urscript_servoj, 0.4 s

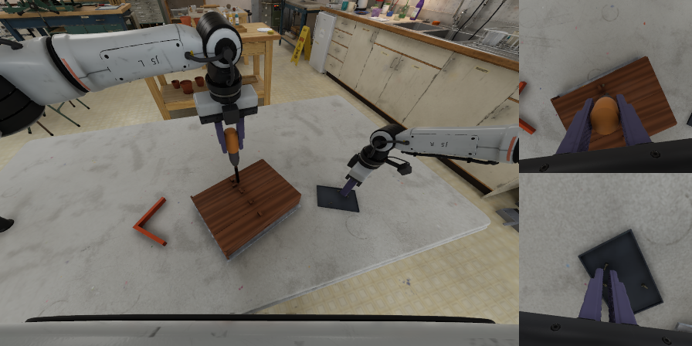R joints 94 46 -126 80 -80 56 166, 518 -325 28, 3 3 -100, -70 71 0, 9. L joints 100 20 -92 85 -91 91 -95, 529 80 242, 15 5 -99, 34 -94 0, 37. Torso joints 370. Base. Head 0 50. Camera 147 0 575, 64 0 -77, 0 -100 0
servoj([1.6458, 0.7941, -2.1945, 1.4045, -1.3916, 0.9729, 2.8988]) # right
rq_move(236) # right
servoj([1.7401, 0.3492, -1.6089, 1.4840, -1.5806, 1.5898, -1.6633]) # left
rq_move(182) # left
set_torso([0.370])
set_base([0.000, 0.000, 0.0000])
set_head([0.0020, 0.8720])

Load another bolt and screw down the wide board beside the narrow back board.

servoj([1.6180, 0.7832, -2.1960, 1.3833, -1.3958, 0.9499, 2.9227]) # right
servoj([1.7361, 0.3503, -1.6113, 1.4834, -1.5840, 1.5876, -1.6658]) # left
rq_move(202) # left
set_base([0.000, 0.000, -0.0004])
